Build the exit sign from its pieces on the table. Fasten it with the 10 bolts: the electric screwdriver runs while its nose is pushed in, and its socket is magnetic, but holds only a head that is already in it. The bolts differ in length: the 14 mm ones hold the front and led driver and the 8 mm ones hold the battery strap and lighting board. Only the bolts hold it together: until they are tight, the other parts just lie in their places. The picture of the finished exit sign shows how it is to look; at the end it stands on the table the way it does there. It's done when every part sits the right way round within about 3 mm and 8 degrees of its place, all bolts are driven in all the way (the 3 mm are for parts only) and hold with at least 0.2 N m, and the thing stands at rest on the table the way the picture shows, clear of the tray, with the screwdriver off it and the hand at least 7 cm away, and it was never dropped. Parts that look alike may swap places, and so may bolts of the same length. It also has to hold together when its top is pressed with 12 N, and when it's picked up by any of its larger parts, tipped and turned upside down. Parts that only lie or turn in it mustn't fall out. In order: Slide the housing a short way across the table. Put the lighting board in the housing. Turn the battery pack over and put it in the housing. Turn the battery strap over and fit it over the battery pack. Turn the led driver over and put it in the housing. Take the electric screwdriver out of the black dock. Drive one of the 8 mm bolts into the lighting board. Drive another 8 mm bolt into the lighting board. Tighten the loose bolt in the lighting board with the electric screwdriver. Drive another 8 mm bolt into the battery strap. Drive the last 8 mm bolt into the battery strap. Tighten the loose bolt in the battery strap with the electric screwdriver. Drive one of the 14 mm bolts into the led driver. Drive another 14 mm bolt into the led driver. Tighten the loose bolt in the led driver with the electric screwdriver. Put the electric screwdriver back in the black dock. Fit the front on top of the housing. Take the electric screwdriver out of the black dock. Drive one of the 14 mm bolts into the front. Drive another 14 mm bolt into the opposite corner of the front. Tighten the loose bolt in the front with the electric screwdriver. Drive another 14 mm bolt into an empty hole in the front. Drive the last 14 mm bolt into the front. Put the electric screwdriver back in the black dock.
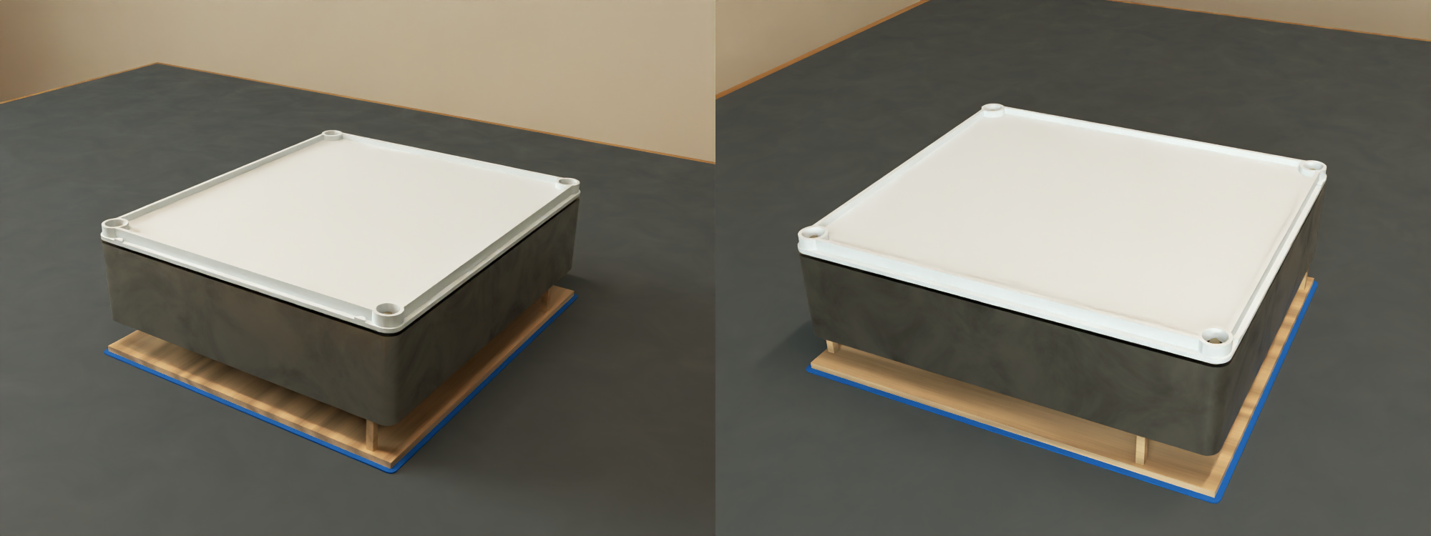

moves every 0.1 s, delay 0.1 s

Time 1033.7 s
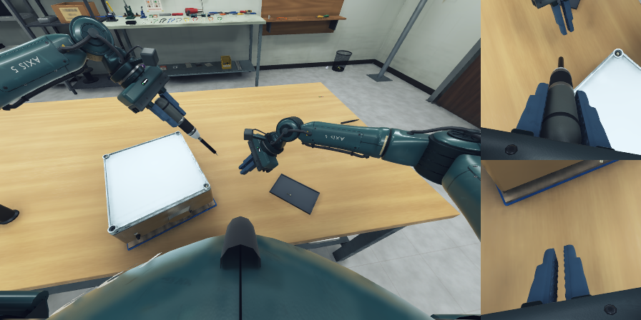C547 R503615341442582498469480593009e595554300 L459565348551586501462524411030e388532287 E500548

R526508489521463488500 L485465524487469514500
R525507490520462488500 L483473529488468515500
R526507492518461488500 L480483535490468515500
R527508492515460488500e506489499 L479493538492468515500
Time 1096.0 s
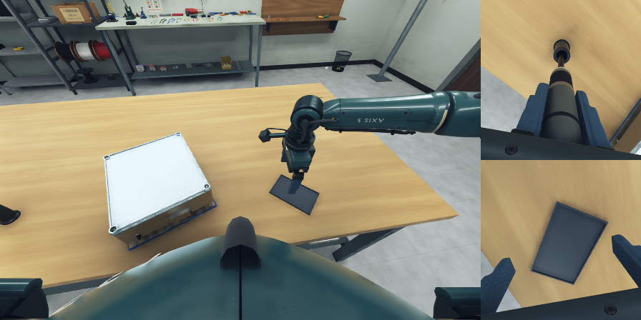C547 R537605329500600499500501600110e602532297 L317563307501600499579500561030e371529260 E500548

hold
hold
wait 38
L501501500
L501504500
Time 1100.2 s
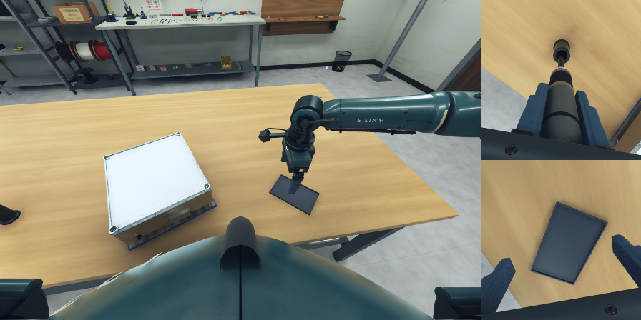C547 R537605329500600500500500600110e602532297 L317563306501600499579500561030e371529259 E500548

L501509500
L502515499
L501520498
L501524498
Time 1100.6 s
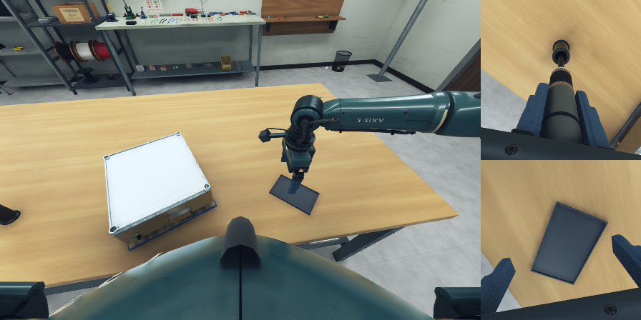C548 R537605329500600499500501600110e602532297 L318567306501600499579500561030e370531257 E500548

L501526499
L502528499
L501528499
L500527500
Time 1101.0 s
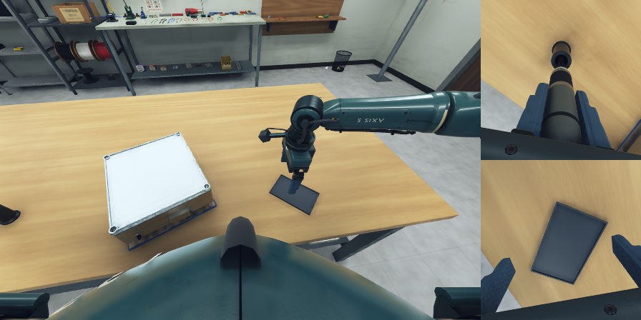C548 R537605329500600500500500600110e602532297 L318579306501600499579500561030e368535252 E500548

L500523501
L500518501
L500513500
L499509499
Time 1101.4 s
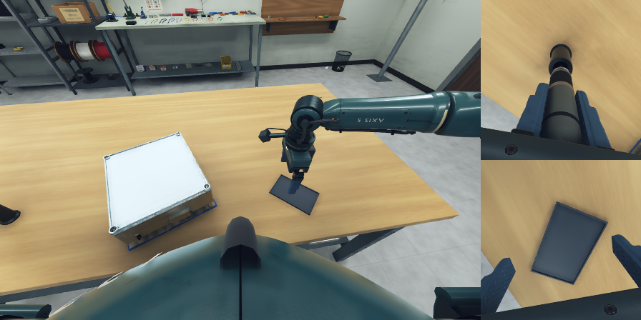C548 R537605329500600500500500600110e602532297 L318589306501600499579500561030e368538251 E500548

L500505499
L501502500
hold
L501500499
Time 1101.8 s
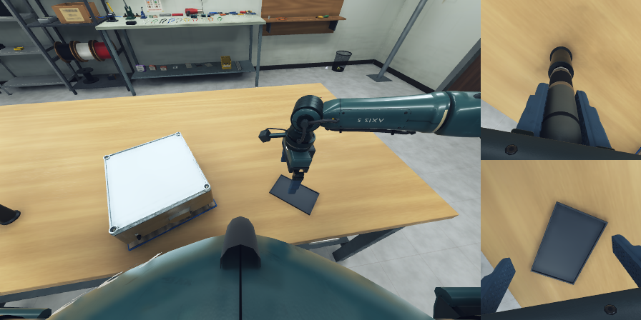C547 R537605329500600500500500600110e602532297 L318592306500600500579500562030e368538251 E500548

L501500499500500499500
hold
hold
hold
L501500499499500499521
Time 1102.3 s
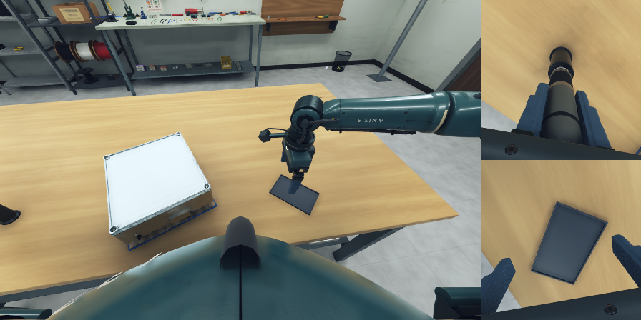C547 R537605329500600500500500600110e602532297 L318592306500600500579500562030e368538251 E500548

hold
L501500500
hold
hold
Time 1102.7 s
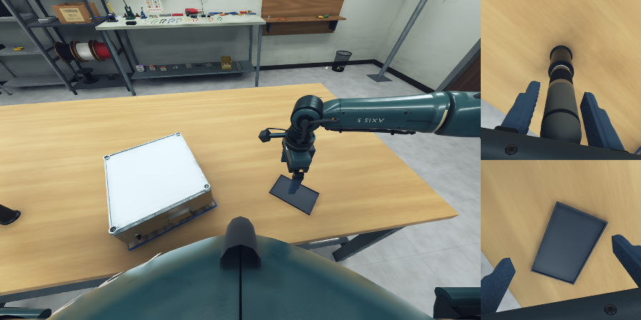C547 R537605329500600500500500600110e602532298 L318592306501600499579500562051e368538251 E500548

hold
L500498500
L499492500
L499483501
L500472501
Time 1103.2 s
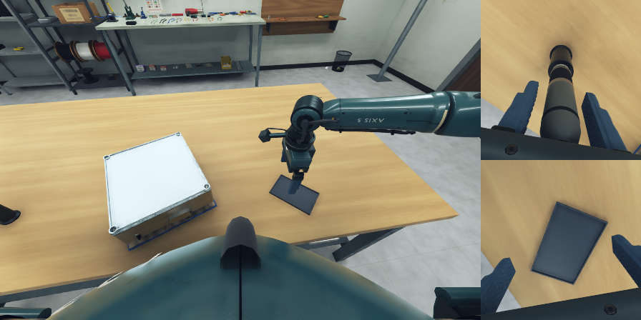C547 R537605329500600500500500600110e602532297 L318591306501600499579500562051e368538252 E500548

L500463501
L500460501
L500463501
L499472501
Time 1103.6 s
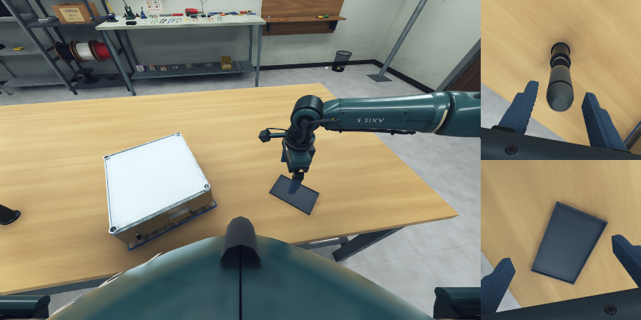C547 R537605329500600500500500600110e602532298 L318577307501600500579499561051e369535254 E500548

L500482501
hold
L500498499
hold
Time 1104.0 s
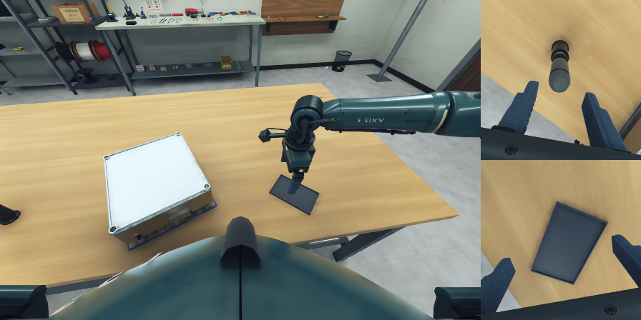C547 R537605329500600500500500600110e602532297 L318568307501600500579499562051e370532257 E500548

hold
hold
hold
hold
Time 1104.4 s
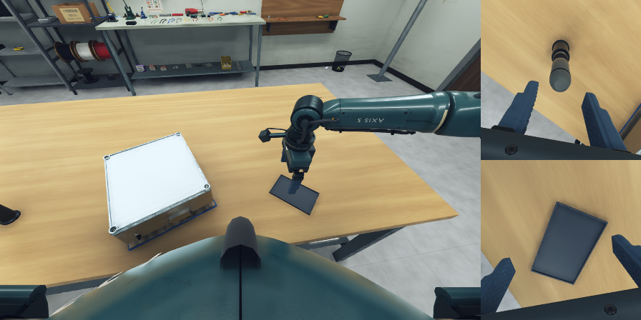C547 R537605329500600500500500600110e602532297 L318568307501600499579499562051e370532257 E500548

hold
hold
hold
hold
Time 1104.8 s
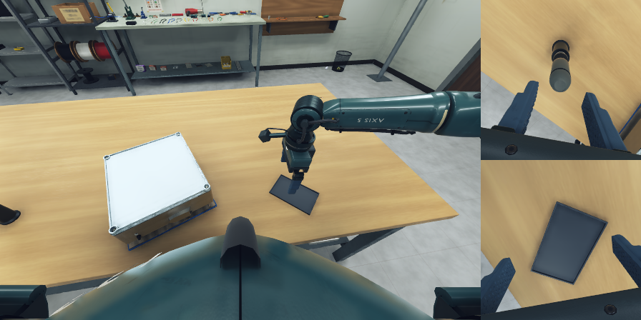C547 R537605329500600500500500600110e602532297 L318568307501600499579500562051e370532257 E500548

done
